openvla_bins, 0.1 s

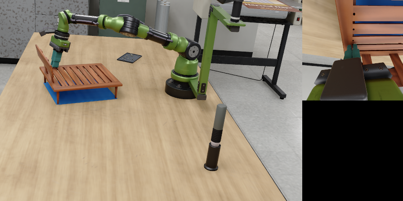R -439 -165 1907, -28 92 26, 60 38 -71, 6. Camera 748, 10 -91 -40

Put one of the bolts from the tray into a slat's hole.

127 128 128 128 128 128 57
